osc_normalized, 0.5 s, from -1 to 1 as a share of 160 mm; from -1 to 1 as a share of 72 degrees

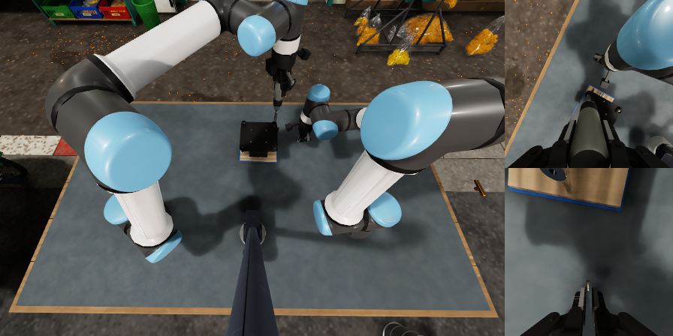R 450 -235 33, 0 0 -100, 99 16 0, 8. L 464 -92 325, 1 -2 -100, -88 -47 0, 36. Camera -99 1 842, 43 0 -90, 1 -100 0

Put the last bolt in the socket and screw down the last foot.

[-0.005, -0.002, -0.017, 0.000, 0.000, 0.000, 0.79, 0.000, 0.000, 0.000, 0.000, 0.000, 0.000, 0.38]
